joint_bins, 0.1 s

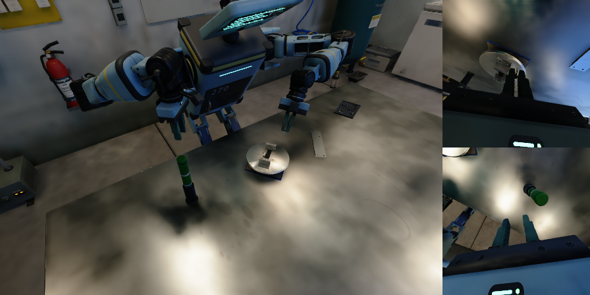R joints 151 72 -92 115 110 -109 1, 413 -370 267, 0 0 -100, 72 -69 0, 28. L joints 132 44 -104 128 -101 50 -139, 448 67 109, 22 -48 -85, 75 64 -16, 8. Torso joints 329. Base. Camera 934 -509 674, -65 35 -68, 52 86 -5

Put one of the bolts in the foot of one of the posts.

128 128 128 128 128 128 128 65 126 117 128 126 114 131 133 0 128 128 128 128
